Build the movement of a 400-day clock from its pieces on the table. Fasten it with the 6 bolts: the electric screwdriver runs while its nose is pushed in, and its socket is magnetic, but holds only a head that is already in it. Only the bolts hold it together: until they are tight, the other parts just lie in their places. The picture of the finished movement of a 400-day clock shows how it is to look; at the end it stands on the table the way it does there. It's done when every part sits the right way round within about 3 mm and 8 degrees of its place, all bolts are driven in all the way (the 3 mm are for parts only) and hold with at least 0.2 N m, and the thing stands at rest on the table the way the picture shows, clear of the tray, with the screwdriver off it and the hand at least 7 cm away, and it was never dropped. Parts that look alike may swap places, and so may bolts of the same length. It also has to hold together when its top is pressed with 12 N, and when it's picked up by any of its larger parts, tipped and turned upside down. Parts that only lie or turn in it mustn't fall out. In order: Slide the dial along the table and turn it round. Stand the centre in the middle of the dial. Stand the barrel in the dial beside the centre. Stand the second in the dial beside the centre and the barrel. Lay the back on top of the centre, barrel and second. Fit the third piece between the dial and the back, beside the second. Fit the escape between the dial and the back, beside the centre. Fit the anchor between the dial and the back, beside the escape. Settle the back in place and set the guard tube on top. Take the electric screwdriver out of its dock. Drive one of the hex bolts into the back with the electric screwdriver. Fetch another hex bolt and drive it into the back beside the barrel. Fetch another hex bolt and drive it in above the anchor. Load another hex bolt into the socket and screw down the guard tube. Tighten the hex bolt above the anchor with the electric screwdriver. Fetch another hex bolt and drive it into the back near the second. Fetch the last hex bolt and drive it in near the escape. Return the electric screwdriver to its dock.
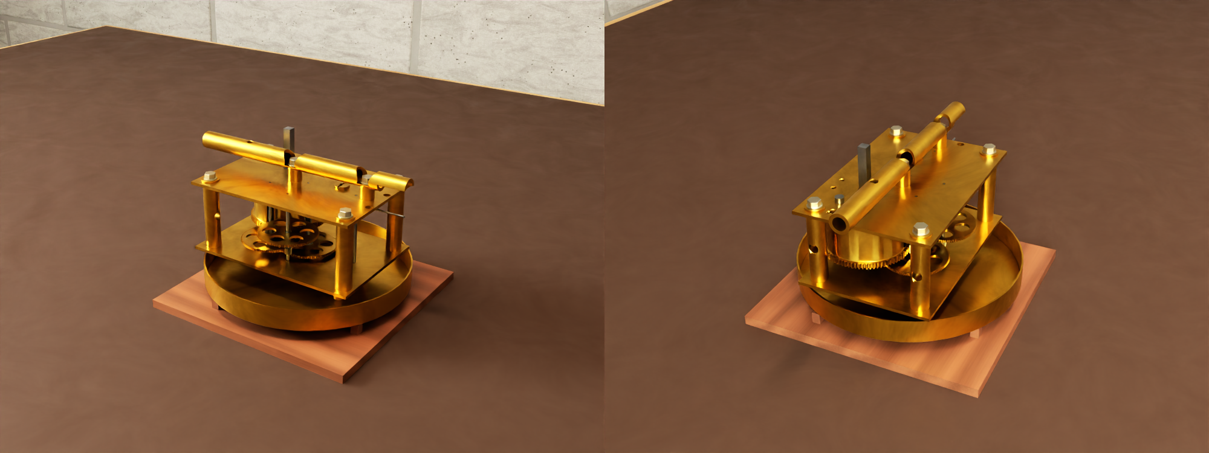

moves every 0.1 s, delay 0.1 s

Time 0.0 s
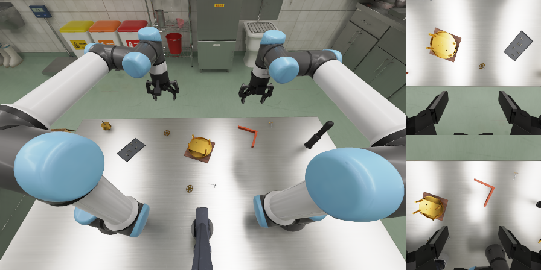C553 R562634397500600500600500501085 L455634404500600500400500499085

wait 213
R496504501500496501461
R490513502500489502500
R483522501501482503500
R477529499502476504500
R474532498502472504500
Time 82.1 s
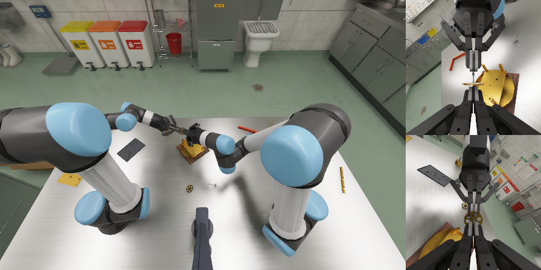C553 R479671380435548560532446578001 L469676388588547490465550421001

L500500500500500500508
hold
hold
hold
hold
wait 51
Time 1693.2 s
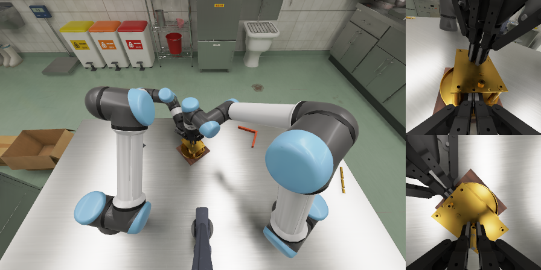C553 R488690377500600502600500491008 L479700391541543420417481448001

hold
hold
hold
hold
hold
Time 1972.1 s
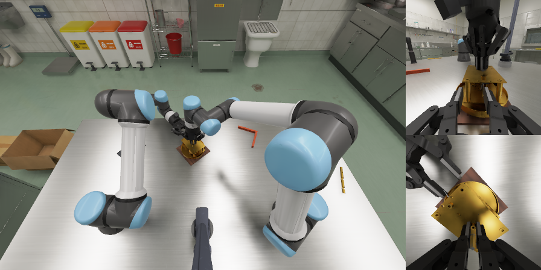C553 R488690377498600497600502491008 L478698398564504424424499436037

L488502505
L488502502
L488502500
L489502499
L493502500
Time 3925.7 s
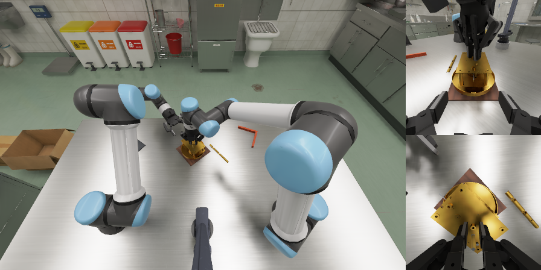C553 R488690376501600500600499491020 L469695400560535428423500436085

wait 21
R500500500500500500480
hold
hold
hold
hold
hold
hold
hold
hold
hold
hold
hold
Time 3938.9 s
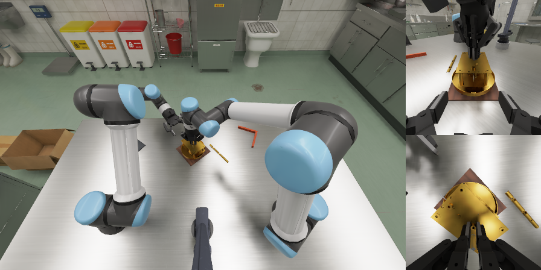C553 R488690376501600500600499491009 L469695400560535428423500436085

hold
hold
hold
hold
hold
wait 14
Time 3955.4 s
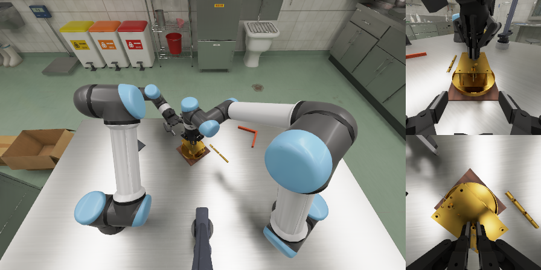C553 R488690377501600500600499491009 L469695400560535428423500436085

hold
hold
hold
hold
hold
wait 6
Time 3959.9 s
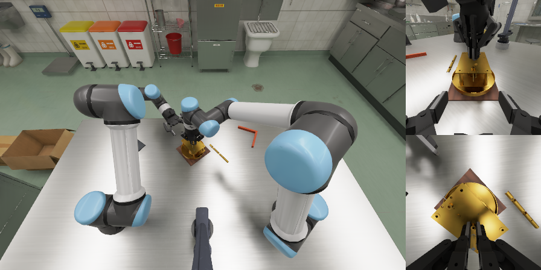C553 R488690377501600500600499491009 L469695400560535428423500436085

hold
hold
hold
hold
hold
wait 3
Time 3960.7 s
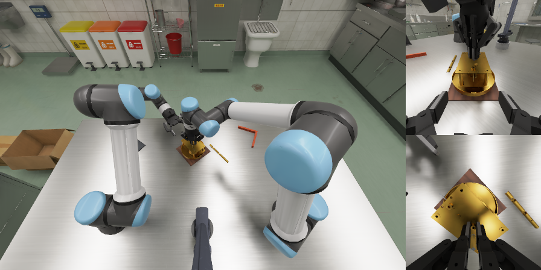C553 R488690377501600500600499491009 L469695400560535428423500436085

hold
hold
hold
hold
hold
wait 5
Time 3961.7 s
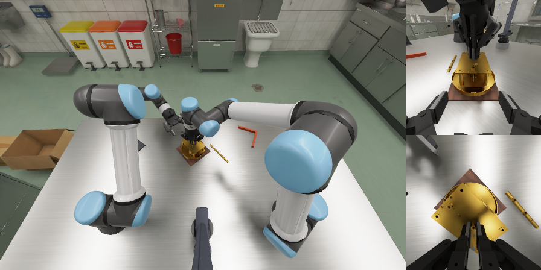C553 R488690377501600500600499491009 L469695400560535428423500436085

hold
hold
hold
hold
hold
hold
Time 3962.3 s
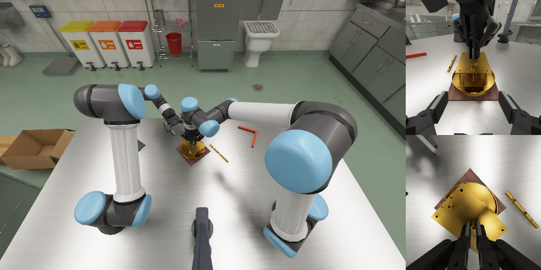C553 R488690377501600500600499491009 L469695400560535428423500436085

hold
hold
hold
hold
hold
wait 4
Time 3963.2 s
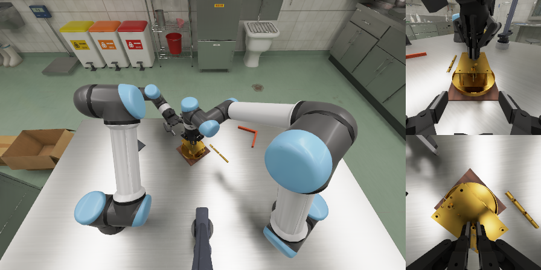C553 R488690377501600500600499491009 L469695400560535428423500436085

hold
hold
hold
hold
hold
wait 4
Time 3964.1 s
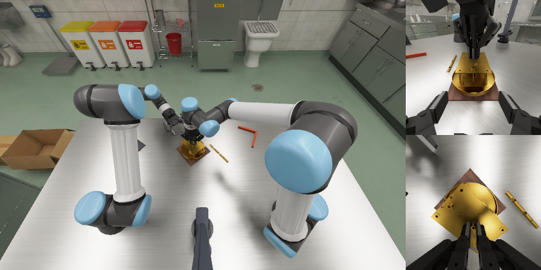C553 R488690377501600500600499491009 L469695400560535428423500436085

hold
hold
hold
hold
hold
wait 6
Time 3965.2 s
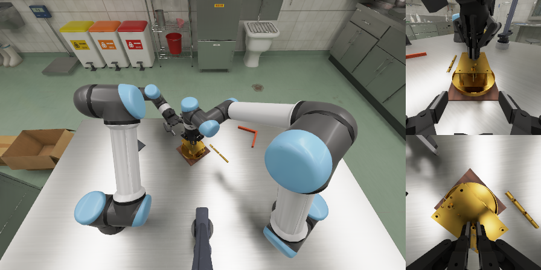C553 R488690377501600500600499491009 L469695400560535428423500436085

hold
hold
hold
hold
hold
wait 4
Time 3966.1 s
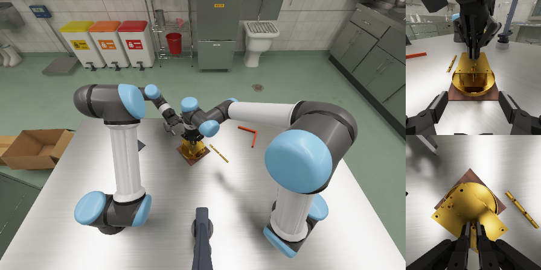C553 R488690377501600500600499491009 L469695400560535428423500436085

hold
hold
R500500500500500500514
R500500500500500500509
hold
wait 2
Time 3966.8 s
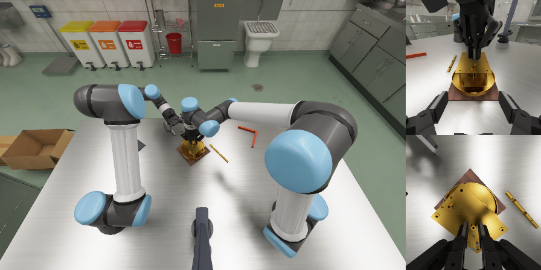C553 R488690377501600500600499491018 L469695400560535428423500436085

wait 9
R500499500
R500490500
R502481500500499500500
R511477500500493501500
R522481500500485500504
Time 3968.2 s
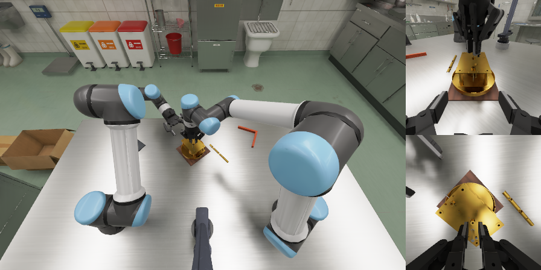C553 R489685377501600500600499493018 L469695400560535428423500436085

R532492502500478500500
R539504502500475500500
R542509500500473501500
R543510499500472500500
R541512500500472500500
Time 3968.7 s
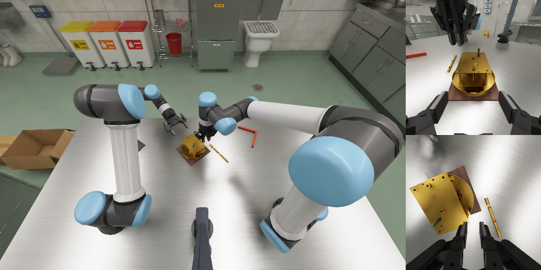C553 R508684377499600501593501536022 L469695400560535428423500436085

R537515501500474500500
R524518501500483499500
R511521501500493499500
R503520501500498499500
R501516500
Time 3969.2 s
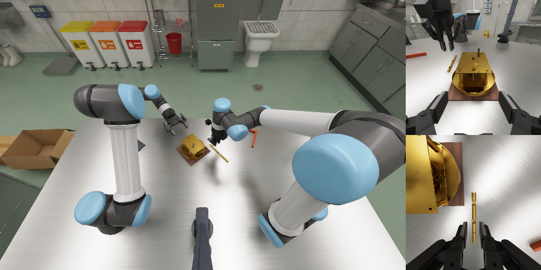C553 R522693377499600500577501564022 L469695400560535428423500436085

R500507500
R500502500
hold
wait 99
R500506500
R500514500
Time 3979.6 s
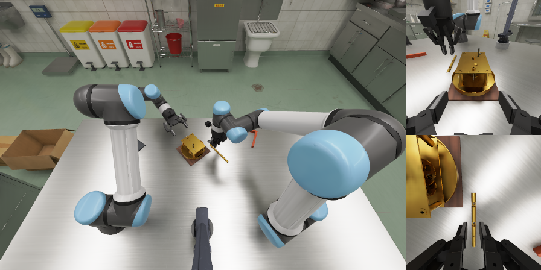C553 R522696377500600500577500564022 L469695400560535428423500436085

R500520500
R500521500
R500520499499500499500
R500517500
R500514500500500500500
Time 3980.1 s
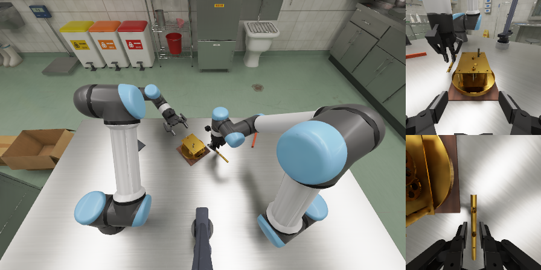C553 R522707377501600499577500564022 L469695400560535428423500436085

R501510500
R501507500
R500505500
R500503500
hold
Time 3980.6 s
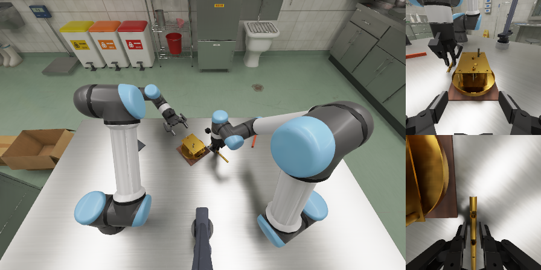C553 R522711377500600499577500564022 L469695400560535428423500436085

hold
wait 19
R500501500500500500478
hold
R500500500
hold
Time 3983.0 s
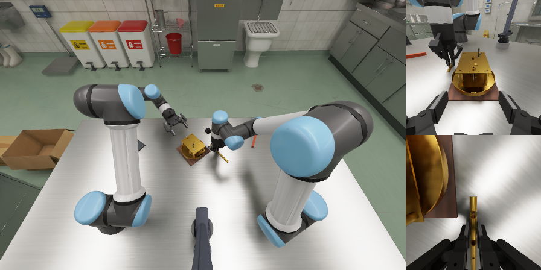C553 R522711377500600499577500564011 L469695400560535428423500436085

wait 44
R500496500
R500486500
R497475501
R490464503
R483459506
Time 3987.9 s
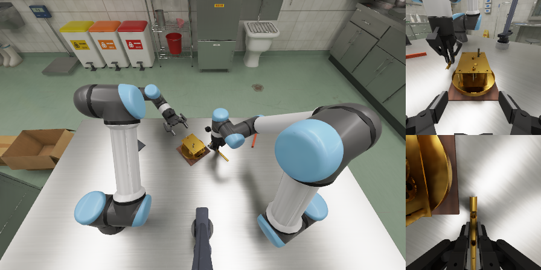C553 R522706377500600500577500564011 L469695400560535428423500436085

R475459509
R468461509
R464466507
R462469506
R460475505
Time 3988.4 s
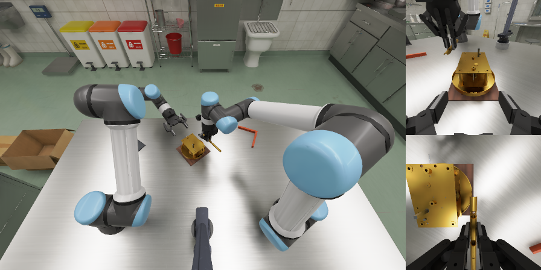C553 R507685381501600500577500564011 L469695400560535428423500436085

R456482504
R455493501
R462505498
R479516498
R494522500
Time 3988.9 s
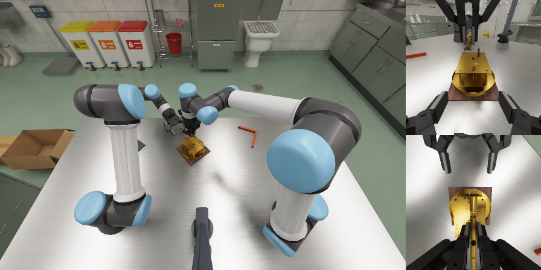C553 R485678382501600499577500564011 L469695400560535428423500436085

R500521500
R501514499
R501506499
hold
hold
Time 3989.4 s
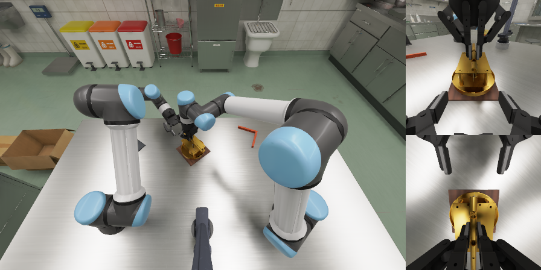C553 R483687382500600499577500564011 L469695400560535428423500436085

hold
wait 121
R500501500501500499500
R500503500502500497500
R500503500502500497500
R500501501502500498500
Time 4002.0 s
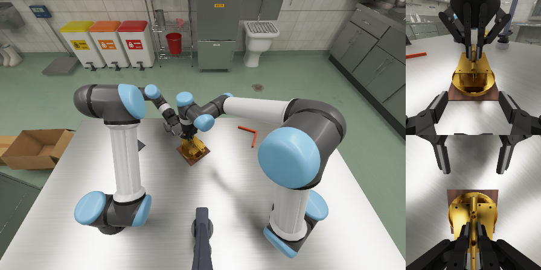C553 R483687382503600501577497564011 L469695400560535428423500436085

R500500501
R500500500
hold
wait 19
R500500499500500501500
R501500499500500502500
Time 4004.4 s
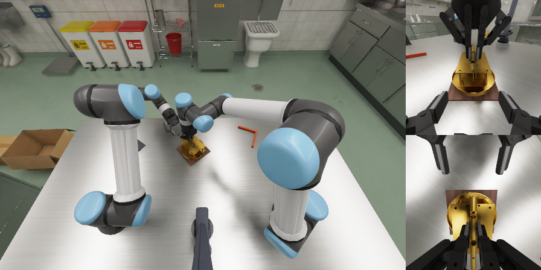C553 R483687382504600502577495564011 L469695400560535428423500436085

hold
hold
hold
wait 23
R500500500501500499500
R500500500501500498500
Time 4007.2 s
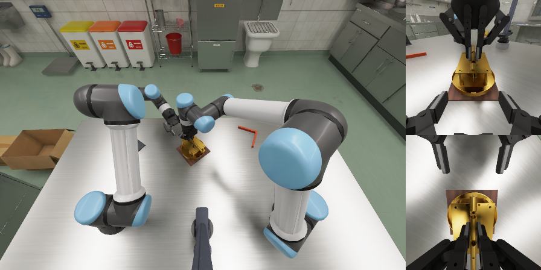C553 R484688382502600503577497564011 L469695400560535428423500436085

hold
hold
R499500500
hold
R500500500
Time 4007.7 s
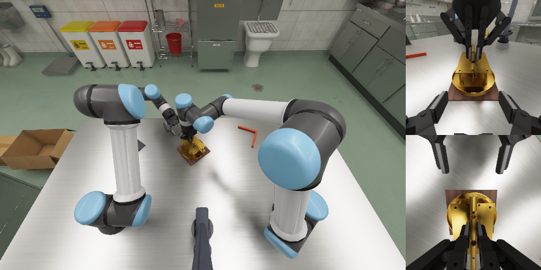C553 R484688382504600503577495564011 L469695400560535428423500436085

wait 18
R500501500
hold
R500501500
R500501500
hold
hold
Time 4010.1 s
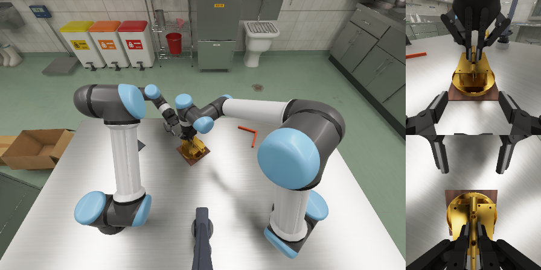C553 R484688382504600503577495564011 L469695400560535428423500436085

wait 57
R500500500500500500515
R500501500500500500511
hold
hold
hold
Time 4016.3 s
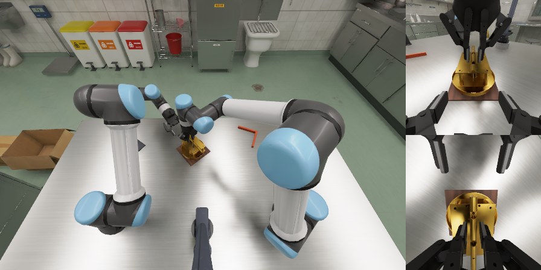C553 R484689382504600503577495564022 L469695400560535428423500436085

hold
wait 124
R500495500 L496500500501500500460
R500485500 L487501500505501500460
R502476504 L475501500510502501460
R510472513500503500500 L464502500515502503460
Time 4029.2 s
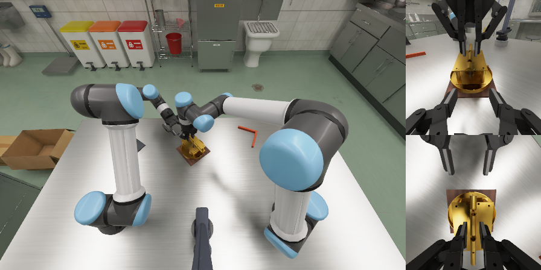C553 R484684382504600503577495564022 L465696400559538429422503437045

R520474521500506501530 L456503500518502505465
R530481527500508501500 L452503499520503507500
R537488530500509500500 L450503498520503508500
R540490533500509500500 L449502498520502509500
R542490532500509500500 L450503498519502511500
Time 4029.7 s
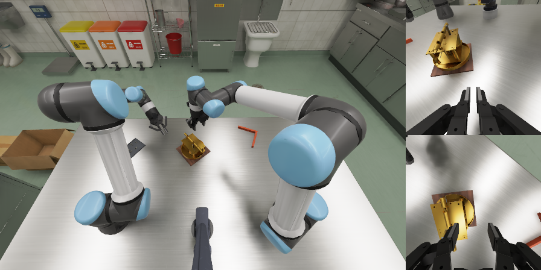C553 R498674395503600503585496553052 L440697400551565444419516444010

R543490528499509499500 L453502498518502512500
R544491526499509499500 L453501497518502513500
R544491524500509500500 L451500495518501514500
R545491522501510500500 L451498493517500514500
R547490521500510499500 L451496491516499515500
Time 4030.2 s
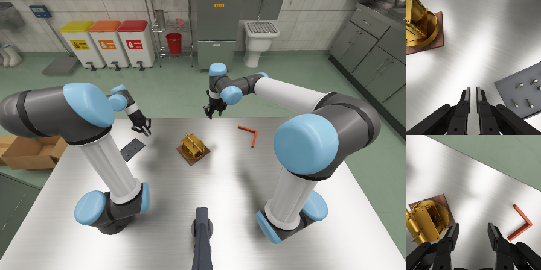C553 R522668410503600502592497538052 L414698398534589469415515450010

R549490521500510499500 L452494490515499516500
R549491520500510500500 L454493489514498516500
R549493517500510500500 L459493489512498515500
R548493514500509500500 L468493489509498513500
R549491511500510499500 L476493491507498511500
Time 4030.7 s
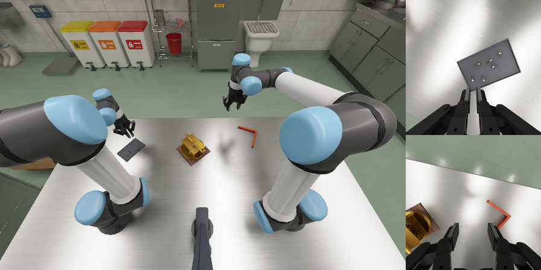C553 R548664420502600501598497520052 L390694393510599493413506450010

R551491509500510499500 L482495493505499508500
R550491507500510500500 L488497496503500505500
R550491505500510500500 L495499498501500503500
R550491502500510499500
R551490500500510499500
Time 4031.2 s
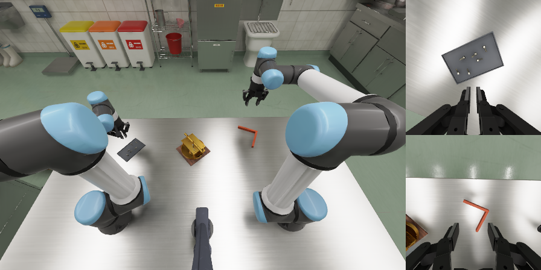C553 R576659424502600501600498501052 L383692390501600500414501449010

R551490497500510500500
R550491495500510500500
R550491494500511500500
R550491494499511500500
R550491492499510500500
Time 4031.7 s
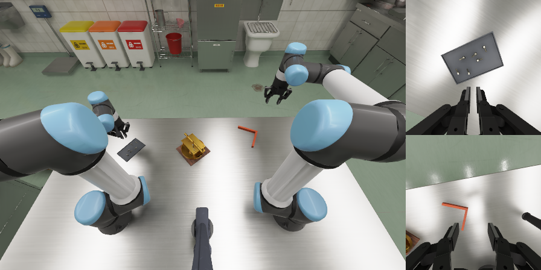C553 R604654421501600500598499482052 L383692390500600500414500449010

R550491490500510499500
R549492487500511499500
R548492484500511500500
R547491482500511500500
R546491479500511500500
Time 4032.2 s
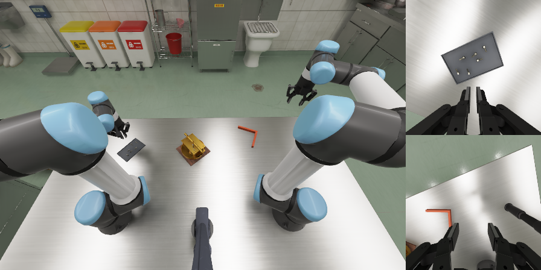C553 R630649414501600500593500462052 L383692390500600500414500449010

R545491477500511499500
R544493475499511499500
R544493473499512500500
R542492471500512500500
R539492470500512500500
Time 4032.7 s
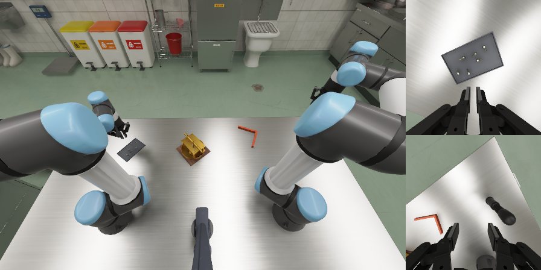C553 R655645401500600501582500443052 L383692390500600500414500449010

R537493469500511500500
R531499472499510499500
R519511482499506499500
R509520491
R503520497500501500500
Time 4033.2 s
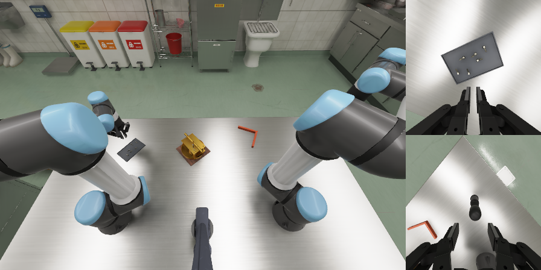C553 R670646387500600501572501431052 L383692390500600500414500449010

R500513499
R499506500
hold
R500500500
hold
hold
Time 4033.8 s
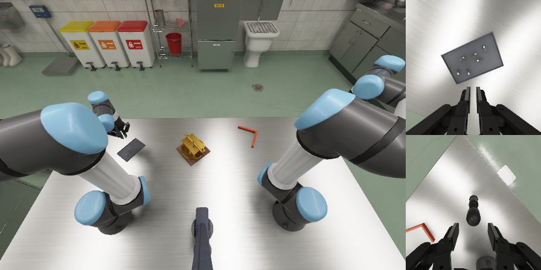C553 R670651387500600501571500430052 L383692390500600500414500449010

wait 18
R500503500
R500511500
R500520500
R500526499
R499527499
R499526500
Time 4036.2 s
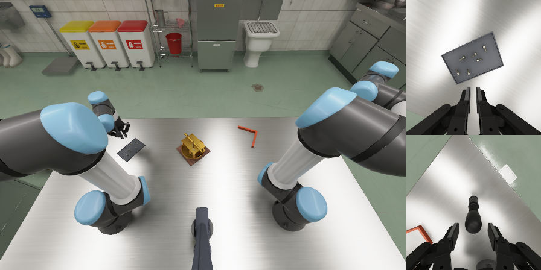C553 R670658387500600501571501430052 L383692390500600500414500449010

R499523501
R500519500
R500514499
R500511499
R500509500
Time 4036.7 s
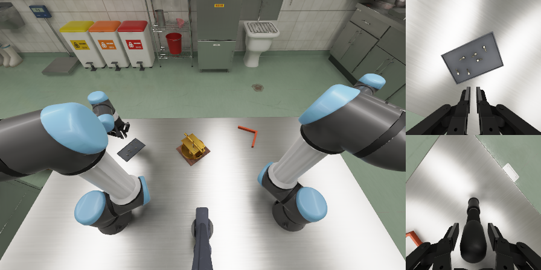C553 R670670387500600501571501430052 L383692390500600500414500449010

R501506500
R500504500
hold
hold
hold
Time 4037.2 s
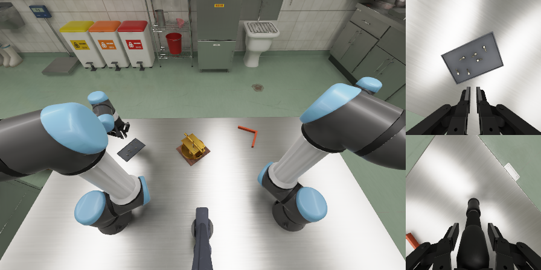C553 R670673387500600501571500430052 L383692390500600500414500449010

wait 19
R500500500499500500460
R500500500499500500460
R500500500500500500460
R500500500500500500490
R500500500500500500490
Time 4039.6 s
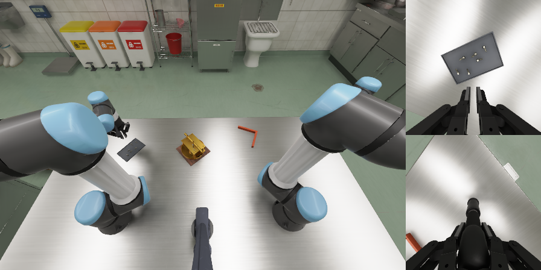C553 R670673387500600500571500430035 L383692390500600500414500449010

R500500500500500500490
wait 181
R500497500 L502501499500503500500
R500487500 L506503498500515500500
R500473500 L511505497500525500500
R500458500 L514507496500529500500
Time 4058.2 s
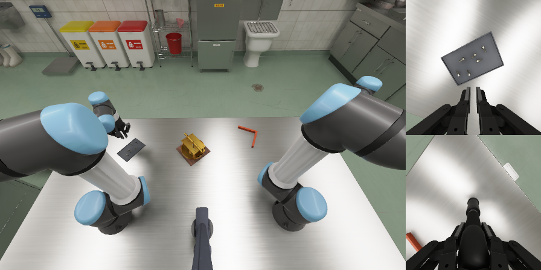C553 R670671386500600500571500430035 L384693390500600500409500458010

R500450500 L514507495500530500500
R501446501 L514507495500530500500
R500449502 L514507494500530500500
R497450506500499500500 L514507494500530500500
R491455512 L514506495500529499500
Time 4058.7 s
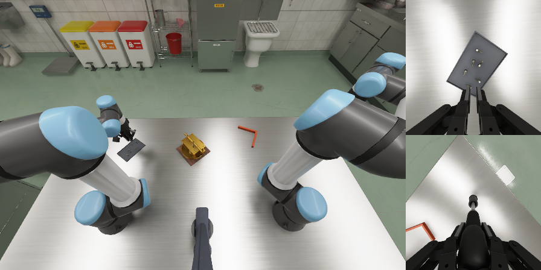C553 R670645387501600500571500430035 L392697387500600500401500513010

R480463521500498501500 L513506494500528499500
R471473528500497501500 L510505495500523500500
R466484532500496500500 L506502498500513500500
R463491534500496500500
R461495534500496501500
